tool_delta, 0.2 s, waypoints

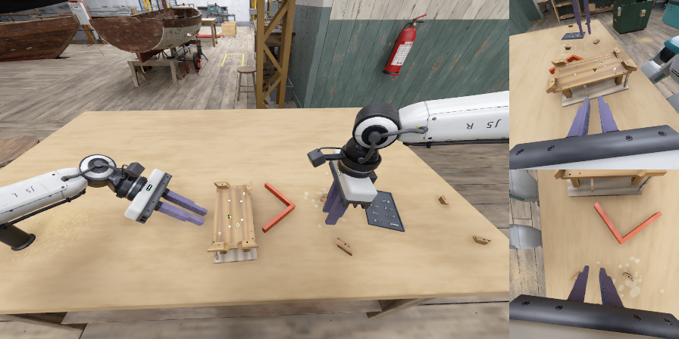R 196 410 266, -1 100 0, 9 0 100, 25. L -153 447 284, 77 64 -5, -6 0 -100, 20. Base. Camera 1252, 0 68 73, 100 0 0

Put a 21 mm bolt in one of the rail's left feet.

R456521509500499504500 L498500501500500500500 B500500500
